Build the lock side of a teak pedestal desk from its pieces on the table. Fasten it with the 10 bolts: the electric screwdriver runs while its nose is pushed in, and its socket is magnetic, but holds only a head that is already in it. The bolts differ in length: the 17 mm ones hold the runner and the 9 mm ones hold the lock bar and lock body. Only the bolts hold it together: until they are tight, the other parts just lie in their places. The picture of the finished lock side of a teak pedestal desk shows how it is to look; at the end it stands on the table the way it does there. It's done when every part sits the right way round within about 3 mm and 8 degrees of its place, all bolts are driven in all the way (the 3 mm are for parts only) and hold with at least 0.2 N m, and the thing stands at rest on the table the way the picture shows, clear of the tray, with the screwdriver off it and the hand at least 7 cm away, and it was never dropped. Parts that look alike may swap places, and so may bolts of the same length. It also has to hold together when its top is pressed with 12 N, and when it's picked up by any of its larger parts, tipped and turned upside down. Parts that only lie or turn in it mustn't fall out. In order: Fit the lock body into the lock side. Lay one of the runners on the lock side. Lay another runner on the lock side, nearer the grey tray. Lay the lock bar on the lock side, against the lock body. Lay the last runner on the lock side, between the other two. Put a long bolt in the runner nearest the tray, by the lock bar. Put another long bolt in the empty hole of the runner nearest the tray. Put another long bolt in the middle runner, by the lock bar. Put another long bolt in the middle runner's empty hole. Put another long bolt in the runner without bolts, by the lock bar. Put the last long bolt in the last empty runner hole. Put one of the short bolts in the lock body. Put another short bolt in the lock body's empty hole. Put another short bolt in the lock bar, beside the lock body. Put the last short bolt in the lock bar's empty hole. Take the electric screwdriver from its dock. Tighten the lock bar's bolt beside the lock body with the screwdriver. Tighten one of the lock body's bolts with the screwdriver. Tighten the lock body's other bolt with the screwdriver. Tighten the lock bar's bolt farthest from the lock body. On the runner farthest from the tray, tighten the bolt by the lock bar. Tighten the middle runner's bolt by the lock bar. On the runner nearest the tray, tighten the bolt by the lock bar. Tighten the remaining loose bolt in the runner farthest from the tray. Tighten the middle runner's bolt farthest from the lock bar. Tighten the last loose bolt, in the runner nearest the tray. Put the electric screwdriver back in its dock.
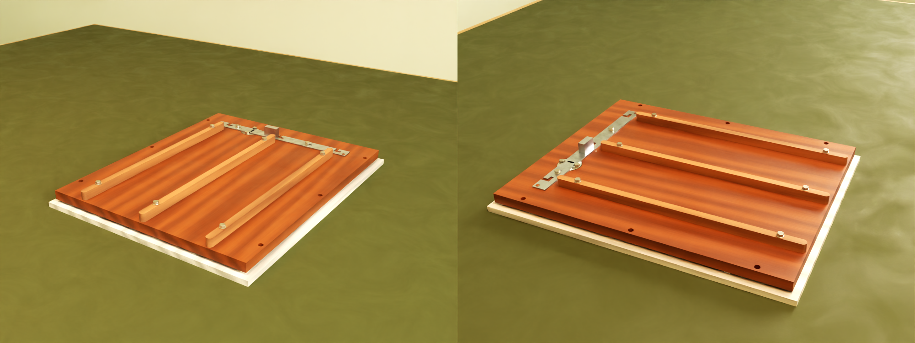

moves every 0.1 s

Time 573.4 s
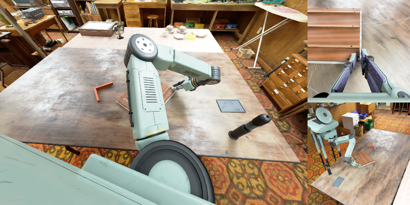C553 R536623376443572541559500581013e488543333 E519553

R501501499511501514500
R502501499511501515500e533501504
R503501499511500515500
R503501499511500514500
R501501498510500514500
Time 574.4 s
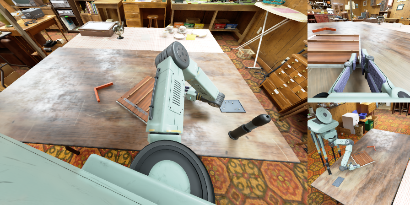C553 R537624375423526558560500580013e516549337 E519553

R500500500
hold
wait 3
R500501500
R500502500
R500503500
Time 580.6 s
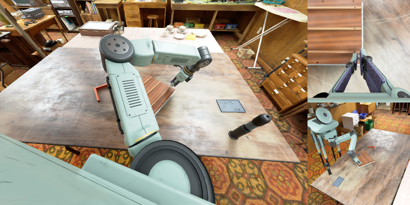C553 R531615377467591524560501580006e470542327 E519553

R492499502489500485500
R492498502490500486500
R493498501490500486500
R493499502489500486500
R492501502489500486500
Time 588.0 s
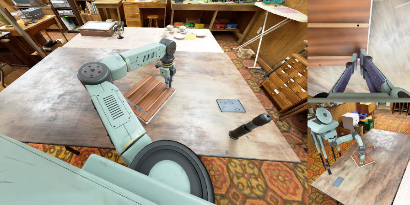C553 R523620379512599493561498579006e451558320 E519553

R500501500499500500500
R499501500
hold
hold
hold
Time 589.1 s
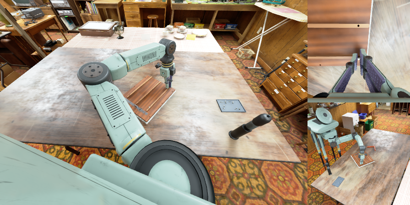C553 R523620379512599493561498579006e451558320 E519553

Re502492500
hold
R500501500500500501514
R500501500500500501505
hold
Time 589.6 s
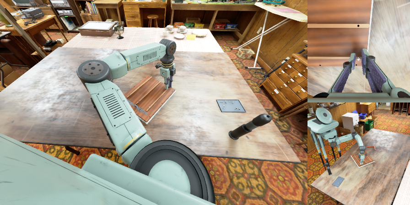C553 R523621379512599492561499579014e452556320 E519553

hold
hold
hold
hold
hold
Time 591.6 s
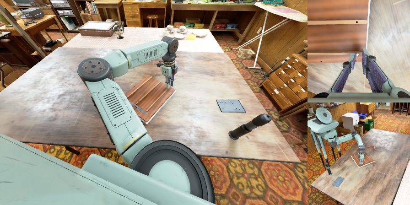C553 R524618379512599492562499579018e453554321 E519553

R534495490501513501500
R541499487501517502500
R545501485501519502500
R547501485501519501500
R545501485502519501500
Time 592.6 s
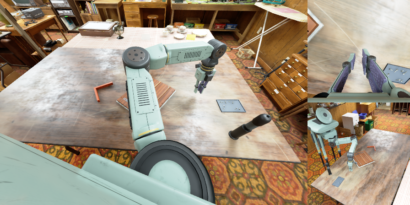C553 R571616365502600493597500523019e486553336 E519553

R548502485502519500500
R546503486502519500500
R546503487502519499500
R546502488502519499500
R546502488502519499500
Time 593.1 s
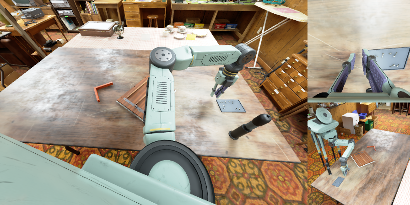C553 R596617358500600496599500488019e509555338 E519553

R546502487502519499500
R546503487502519499500
R544504487502518499500
R540507488502515499500
R530510490502510499500
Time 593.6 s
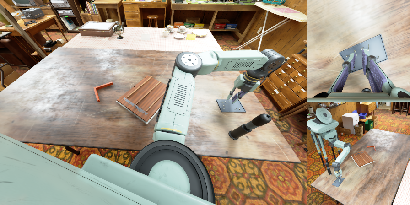C553 R620619352499600499590500457019e531558335 E519553

R520512493501506499500
R510510497
R504505499
hold
hold
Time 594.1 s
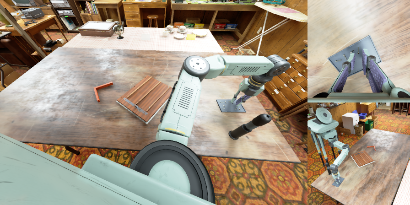C553 R626623350500600500588500452019e537560334 E519553

hold
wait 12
R500500500500500500489
R500501500
R500502499
R499504499500501500500
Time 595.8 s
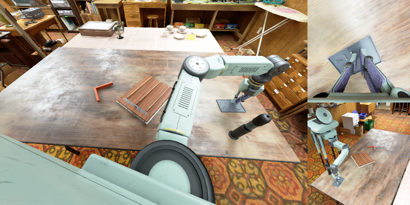C553 R626624350500600500588500452005e537560334 E519553

R499504500
R499505500
R499505499
R499504500
R500503500
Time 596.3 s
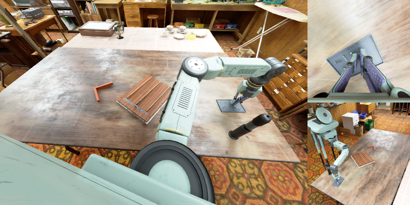C553 R625626349500600500587500451006e536561334 E519553

hold
hold
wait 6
R501500500
R503501499
R504501499
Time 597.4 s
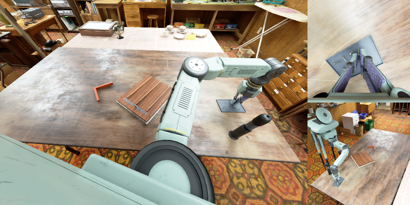C553 R626626349500600500587500451006e537561334 E519553

R504501499
R502500500500500500497
hold
R500499500
R500497500
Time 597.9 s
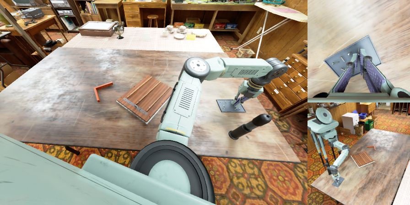C553 R627626349500600500587500451004e538561334 E519553

R500497500
R500497500500500500520
R500496500
hold
hold
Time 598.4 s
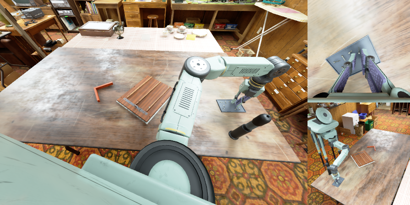C553 R627624349500600500587500451019e538561334 E519553

hold
hold
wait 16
R500501500500499500492
R501503500500496500500
R501505500500495500500
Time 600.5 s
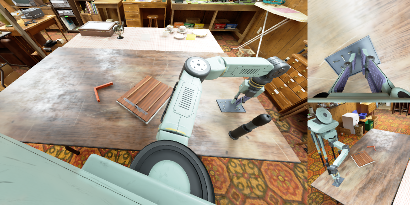C553 R627625349500600500589500454011e538561334 E519553

R501505500500497500500
R500505500
R500504500
R500503500
R500502500
hold
hold
R500501500
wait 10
R500501500500500500494
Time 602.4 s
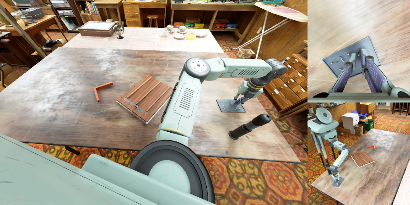C553 R627627349500600500590500456012e538562334 E519553

hold
hold
hold
hold
hold
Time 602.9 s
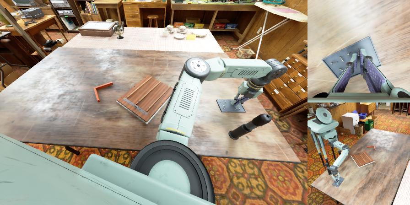C553 R627627349500600500590500456006e538562334 E519553

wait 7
R500499500
R500496500
R497491501500499500500
R490487503500496500500
R481486506500491500500
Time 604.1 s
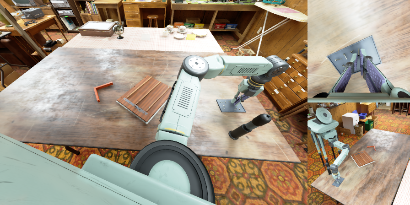C553 R624623350500600500591500460006e536560334 E519553

R469490510500486500500
R459492513500482500500
R453494514499479500500
R454495513499478500500
R452496515499477501500
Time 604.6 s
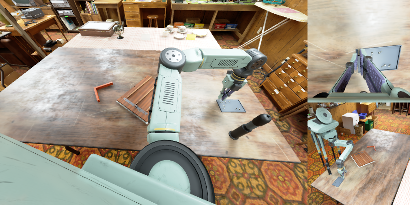C553 R602620356501600500600499494006e515555338 E519553

R451496516500478501500
R452497516500478501500
R452497515499478501500
R452497515499478500500
R451496515500478500500
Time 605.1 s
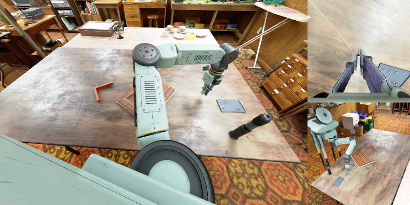C553 R576618364501600500594499534006e492551336 E519553

R450496515500478501500
R450496515499478501500
R452498515499479500500
R453498515500479500500
R454498515500479501500e469498487
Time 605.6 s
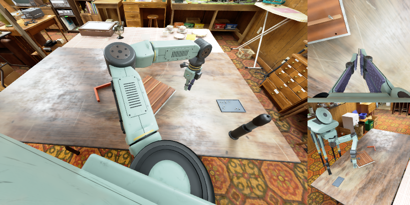C553 R553616371501600500576500565006e472547330 E519553

R458500514500481501500
R465507512500486500500
R475511509500492500500
R485512505
R493509502
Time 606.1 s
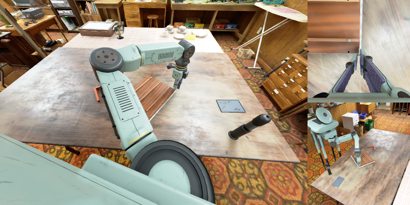C553 R536621376500600500560500580006e462549325 E519553

hold
R499501500
R500500500
hold
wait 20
R500502500500499500500
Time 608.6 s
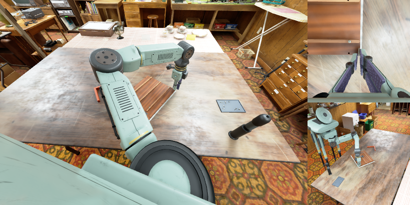C553 R536621376500600500560500580006e462550325 E519553

R501503501500498500500
R501505500500498500500
R501505500500498500500
R500504500
hold
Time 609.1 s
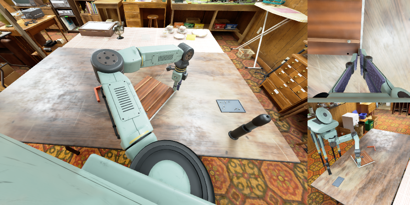C553 R536623376500600500558500582006e462550326 E519553

hold
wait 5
R500501500
R500502500
R500503500
hold
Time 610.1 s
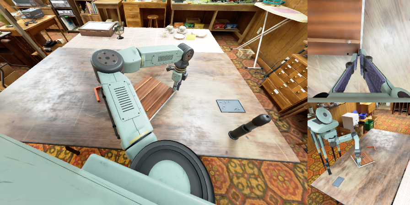C553 R536624376500600500558500582006e462551326 E519553

hold
hold
R500501500
hold
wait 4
Re503493499
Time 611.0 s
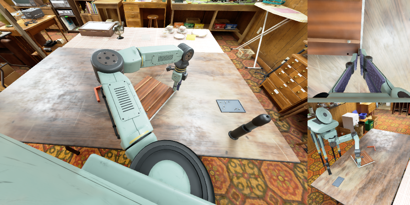C553 R536624376500600500558500582006e462550326 E519553

hold
hold
hold
R500501500500500500506
hold
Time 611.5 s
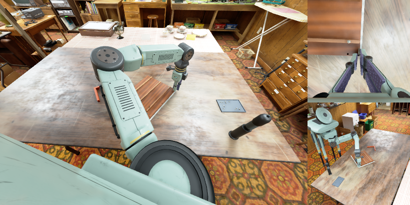C553 R536623376500600500558500582007e463548325 E519553

hold
hold
R500501500501500502500
R500500499503500504500
R500499499506500508500
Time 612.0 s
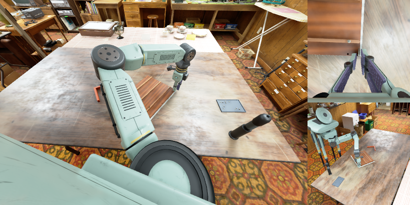C553 R536623376496600503558500582012e464547325 E519553

R501498499508500511500e515489504
R502498500509500513500e517495507
R501499499510500514500e517501509
R501500499510501515500e518504509
R501499500511501515500e520502509
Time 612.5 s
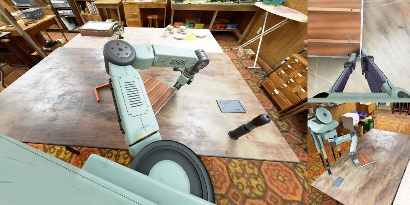C553 R537623376472594520558501581012e472545329 E519553

R501500500511501515500
R501499500511500514500
R501500499511500515500
R501500499511500515500
R501500500510501514500
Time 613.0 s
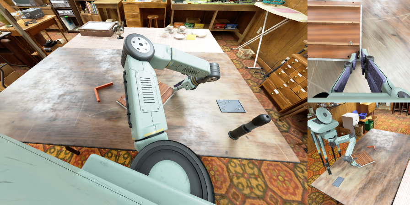C553 R537623375449577537559500581012e486542333 E519553

R501500500510501514500
R501500499511500514500
R500501499511500514500
R500502500510501515500
R500502500510501515500
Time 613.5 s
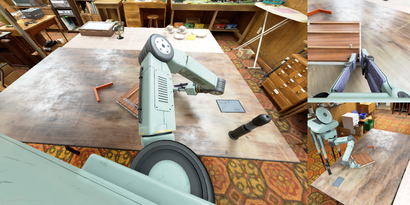C553 R537623375432553550560501580012e501544335 E519553

R501501499511500514500
R500501499511500514500
R500501500510501512500
R500501500508501510500e522506500
R500501500505500507500
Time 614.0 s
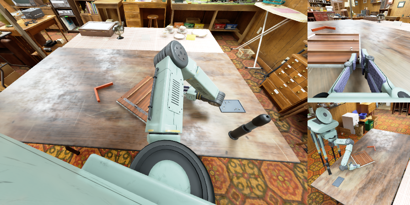C553 R537624375423527558560500580012e514549337 E519553

hold
hold
R500500500
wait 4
R500501500
R500503500
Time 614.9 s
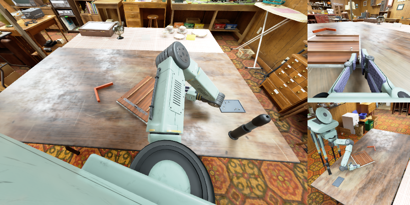C553 R537624375423526558560500580012e516549337 E519553

R500503500
R500502500
R500502500
hold
hold
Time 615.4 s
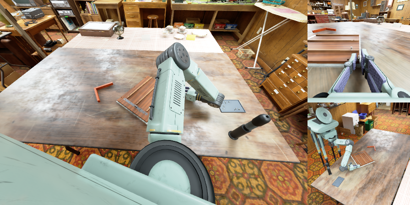C553 R537625375423526558560500580012e517550337 E519553

hold
hold
hold
hold
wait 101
R500502500500500499488
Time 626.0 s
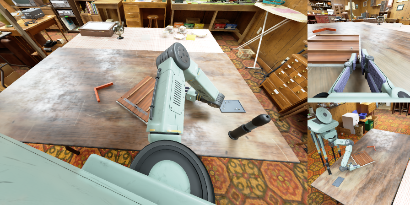C553 R537625375423525558560500580012e517550337 E519553

hold
hold
hold
hold
hold
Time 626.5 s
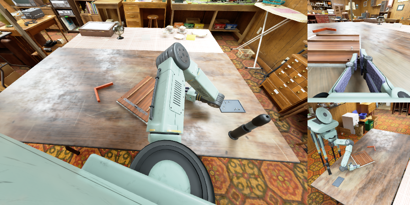C553 R537625375422526558560500580006e517550337 E519553

hold
hold
hold
hold
hold
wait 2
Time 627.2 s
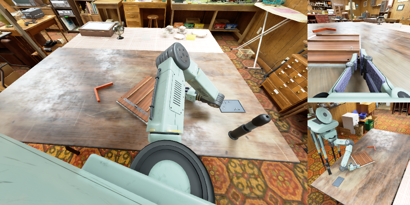C553 R537625375422526558560500580006e517550337 E519553

hold
hold
hold
hold
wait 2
R501501500499501499500
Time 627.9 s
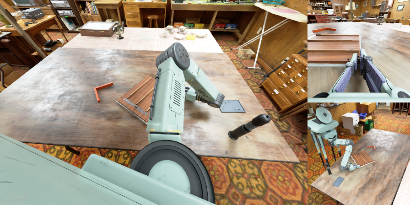C553 R537625375422526558560500580006e517550337 E519553

R500499501498501497500
R500496501496500494500
R499491501493499491500
R499487501490500488500
R498485501489500486500
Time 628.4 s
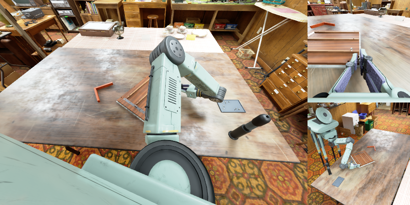C553 R537621375427541555560500580006e509544335 E519553

R496485500489500486500
R491487498489500486500
R484490494489500486500e452491490
R474493490489500486500e441499488
R468497488489500486500e434509486
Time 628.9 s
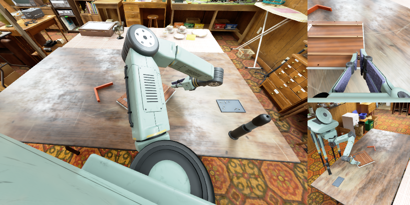C553 R530615373442568544561500580006e485536330 E519553

R465498487489499486500e433512481
R464498487489499486500
R463498486489500486500
R464499485489500486500
R463500484488500486500
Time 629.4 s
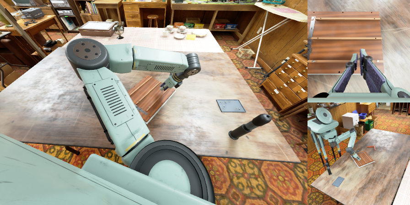C553 R512613365463588529561500579006e453540315 E519553

R464499485488500486500
R464499484489499486500
R464499484489499486500
R464500485489500486500
R464501485488500486500
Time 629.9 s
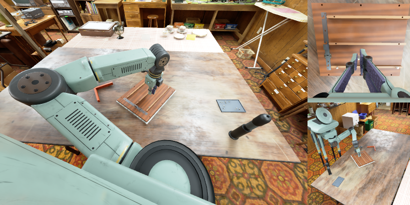C553 R493613357488599510560500580006e431548293 E519553

R463501485488500486500
R466502486490500487500e482515469
R471506489492500490500
R478508491494500494500
R486509495
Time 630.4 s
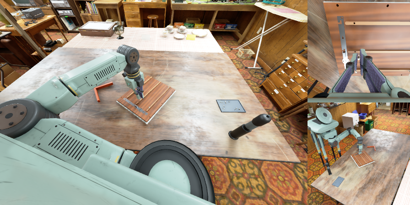C553 R477615351508600495560500580006e422557279 E519553

R493507497
hold
hold
hold
hold
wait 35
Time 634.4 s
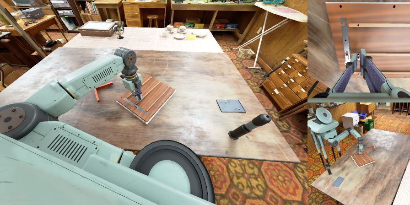C553 R475617349509599493561500580006e421558277 E519553

R499501500499500499500
R498503500498500498500
R498504500498500498500
R499503500
R500503500
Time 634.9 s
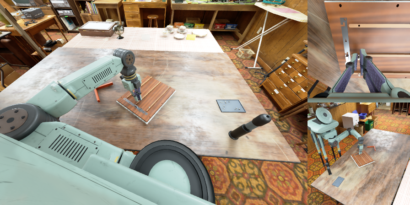C553 R474618349511599491561501580006e421559277 E519553

R500504500
R500504500
R500504500
R500503500
R500502500
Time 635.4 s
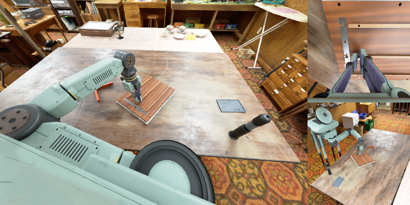C553 R474620349511599491561501580006e421560277 E519553

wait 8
R500501500
hold
hold
hold
R499501500
hold
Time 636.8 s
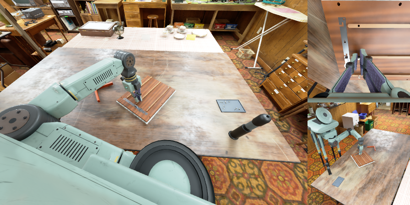C553 R474620349511599491561500580006e421560278 E519553

hold
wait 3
Re502486500
hold
hold
R500501500500500501514
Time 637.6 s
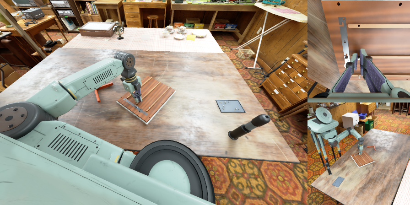C553 R474621350511599491560500580006e421558277 E519553

R500501500500500501505
R500501500
hold
hold
hold
